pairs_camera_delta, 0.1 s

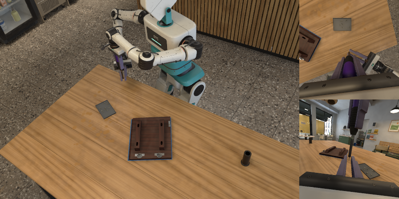R -183 -146 1983, 9 77 -63, -99 13 2, 16. L -195 -223 1886, 11 67 74, -63 -53 57, 31. Base. Camera 1479, -10 -67 -74

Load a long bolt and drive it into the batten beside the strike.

R: position x=+0 y=-2 z=+3 rotation rx=+0.1 ry=+0.0 rz=+0.0 | L: position x=+0 y=-3 z=-3 rotation rx=+0.0 ry=+0.0 rz=+0.0 grip=-8 | base forward=+0 left=+0 turn_left=+0.0
